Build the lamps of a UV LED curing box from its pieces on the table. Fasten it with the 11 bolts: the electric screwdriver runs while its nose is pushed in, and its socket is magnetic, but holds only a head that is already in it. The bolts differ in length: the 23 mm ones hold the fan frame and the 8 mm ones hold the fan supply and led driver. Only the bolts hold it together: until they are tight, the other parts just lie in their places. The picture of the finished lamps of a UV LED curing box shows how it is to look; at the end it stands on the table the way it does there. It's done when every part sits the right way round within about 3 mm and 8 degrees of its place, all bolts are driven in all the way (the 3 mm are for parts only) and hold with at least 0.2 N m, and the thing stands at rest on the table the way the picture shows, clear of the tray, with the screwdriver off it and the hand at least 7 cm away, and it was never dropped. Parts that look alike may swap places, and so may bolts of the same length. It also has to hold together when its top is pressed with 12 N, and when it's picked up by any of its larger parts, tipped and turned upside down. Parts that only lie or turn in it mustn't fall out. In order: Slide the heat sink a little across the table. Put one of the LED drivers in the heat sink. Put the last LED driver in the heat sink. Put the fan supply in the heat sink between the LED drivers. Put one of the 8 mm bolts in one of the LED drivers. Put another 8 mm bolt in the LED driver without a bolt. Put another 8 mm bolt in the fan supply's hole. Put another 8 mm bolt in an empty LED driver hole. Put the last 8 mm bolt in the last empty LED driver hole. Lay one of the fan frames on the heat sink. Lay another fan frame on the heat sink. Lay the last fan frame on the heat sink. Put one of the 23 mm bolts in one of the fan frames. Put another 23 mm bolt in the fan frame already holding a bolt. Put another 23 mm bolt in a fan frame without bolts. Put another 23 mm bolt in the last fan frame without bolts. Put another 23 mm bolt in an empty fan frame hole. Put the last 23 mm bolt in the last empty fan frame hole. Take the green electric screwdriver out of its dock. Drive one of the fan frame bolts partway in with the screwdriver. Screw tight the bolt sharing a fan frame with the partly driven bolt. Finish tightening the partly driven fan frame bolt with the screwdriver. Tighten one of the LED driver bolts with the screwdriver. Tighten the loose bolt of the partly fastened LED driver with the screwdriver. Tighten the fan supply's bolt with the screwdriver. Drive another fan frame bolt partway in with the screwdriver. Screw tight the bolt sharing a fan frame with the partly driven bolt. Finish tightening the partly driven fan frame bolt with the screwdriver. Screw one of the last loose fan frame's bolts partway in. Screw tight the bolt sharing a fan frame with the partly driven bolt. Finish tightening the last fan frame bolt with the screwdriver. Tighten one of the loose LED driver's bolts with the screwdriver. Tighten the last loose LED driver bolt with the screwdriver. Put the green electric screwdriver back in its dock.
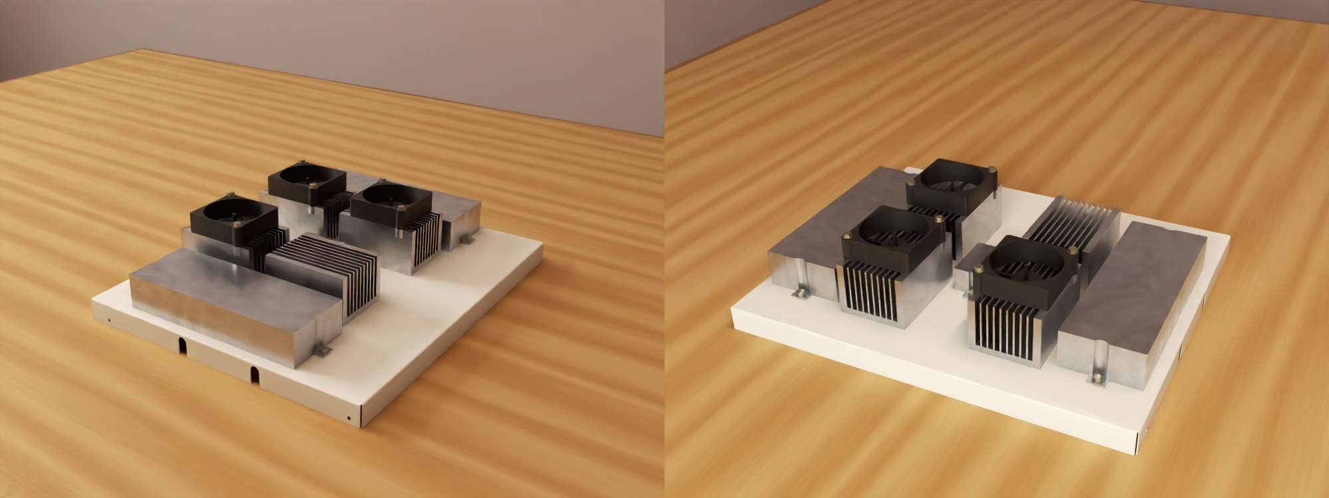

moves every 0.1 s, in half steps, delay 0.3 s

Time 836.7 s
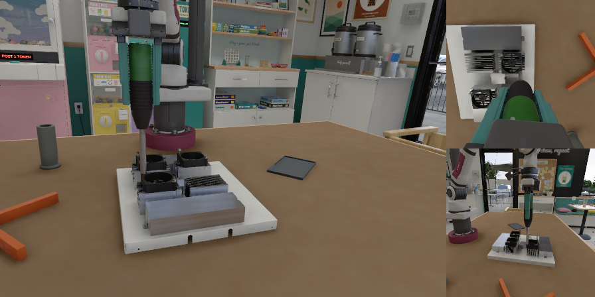C517 R465524383500600499403500476037

hold
hold
hold
hold
hold
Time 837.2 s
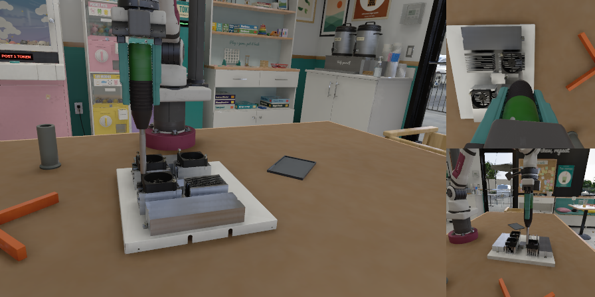C517 R465524383500600499403500476037

hold
hold
hold
hold
hold
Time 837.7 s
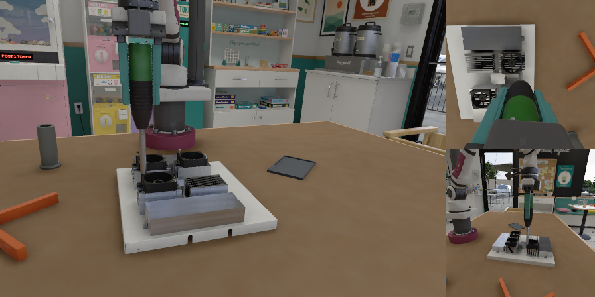C517 R465524383500600499403500476037

hold
hold
R498504501
R498498501
R499494502
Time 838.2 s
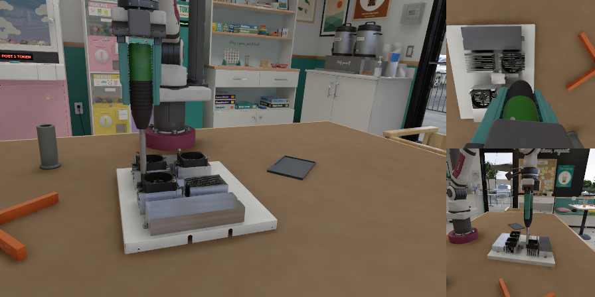C517 R465524383500600499403500476037

R499492502
R499490502
R498484501
R498480501
R501474498
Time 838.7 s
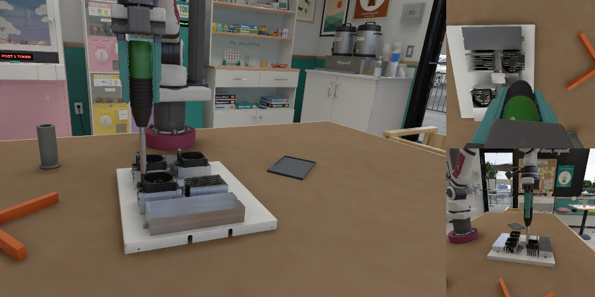C517 R465523383500600499403500476037

R501472489
R500480471
R501496452
R501516429
R506532419
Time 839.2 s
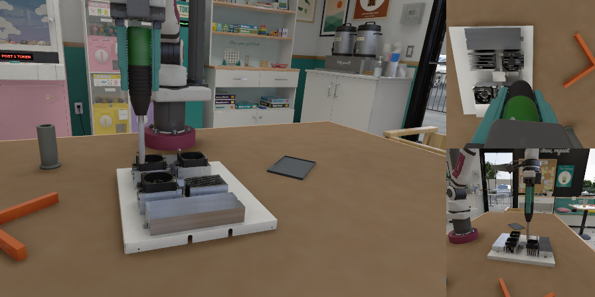C517 R465517382500600500403500476037

R510542424
R512544440
R512544461
R511538480
R510528493
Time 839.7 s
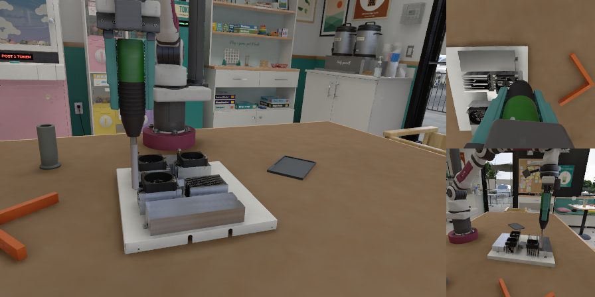C517 R466524365500600501403500477037

R508516500
hold
R500500500
hold
hold
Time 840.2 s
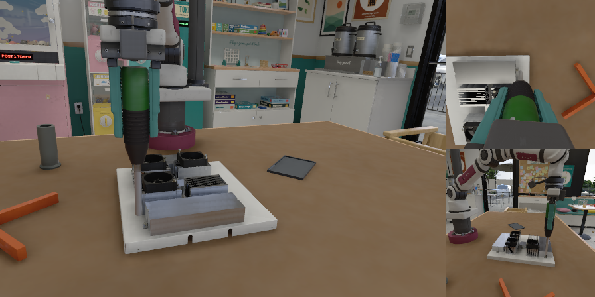C517 R469532361500600500403500476037

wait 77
R501500502
R501504502
R505508503
R509510502
R509508502
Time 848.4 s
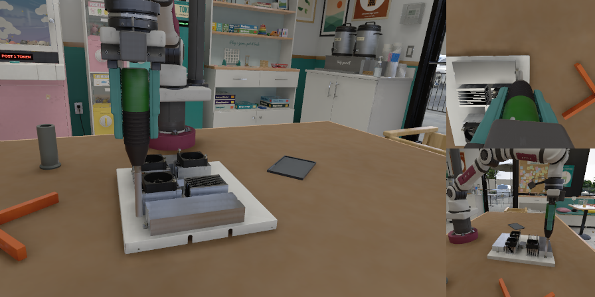C517 R469532361500600500403500476037

R506506500
R506502498
R503502497
R501502498
R500502500
